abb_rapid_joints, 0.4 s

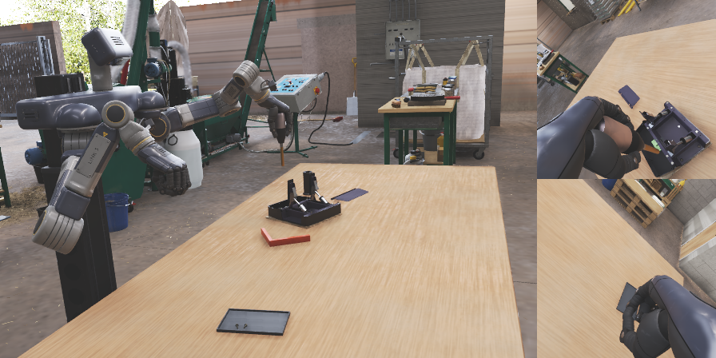R joints 72 64 -40 124 67 -113 24, 383 -320 256, -1 1 -100, 100 0 -1, 0, tips 16 44 106, 19 50 107, 6 43 71, -10 41 63, -21 39 58. L joints 42 102 -67 90 63 -115 86, 527 265 319, 0 0 -100, -64 -77 0, 28, tips 16 -26 124, 23 -69 125, 6 -68 124, -10 -43 56, -22 -42 51. Torso joints 505. Base. Camera 914 -1441 580, -24 94 -23, 97 23 -6
T_ROB_R: MoveAbsJ [72.0,63.6,-39.8,124.1,66.8,-113.0,24.3], vmax, fine, tool0;
T_ROB_R: g_MoveTo 0.0;
T_ROB_R: Set_thumb [15.6,43.8,106.4];
T_ROB_R: Set_index [19.4,50.1,107.5];
T_ROB_R: Set_middle [6.5,43.1,71.3];
T_ROB_R: Set_ring [-9.9,40.6,63.4];
T_ROB_R: Set_little [-21.3,39.0,57.8];
T_ROB_L: MoveAbsJ [42.4,101.8,-67.4,90.2,62.6,-115.0,86.3], vmax, fine, tool0;
T_ROB_L: g_MoveTo 27.7;
T_ROB_L: Set_thumb [15.7,-25.6,123.8];
T_ROB_L: Set_index [23.2,-68.5,124.9];
T_ROB_L: Set_middle [6.2,-68.2,124.4];
T_ROB_L: Set_ring [-9.9,-43.2,55.8];
T_ROB_L: Set_little [-21.7,-41.6,51.1];
Set_torso [505.0];
Set_base [0.0,0.0,0.0];

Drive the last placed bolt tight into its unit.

T_ROB_R: MoveAbsJ [71.3,64.1,-39.9,124.4,66.7,-113.3,25.2], vmax, fine, tool0;
T_ROB_R: Set_thumb [17.8,46.0,105.3];
T_ROB_R: Set_index [19.7,48.2,106.4];
T_ROB_R: Set_middle [6.2,43.4,71.0];
T_ROB_R: Set_ring [-9.9,40.5,62.7];
T_ROB_R: Set_little [-21.2,39.0,57.9];
T_ROB_L: MoveAbsJ [43.0,101.6,-67.2,90.3,62.6,-114.6,85.8], vmax, fine, tool0;
T_ROB_L: g_MoveTo 13.2;
T_ROB_L: Set_thumb [16.7,-43.7,118.8];
T_ROB_L: Set_index [22.1,-60.1,122.8];
T_ROB_L: Set_middle [6.1,-62.1,121.9];
T_ROB_L: Set_ring [-10.0,-43.5,55.6];
T_ROB_L: Set_little [-21.1,-40.7,51.9];
Set_base [4.3,48.1,-1.9];
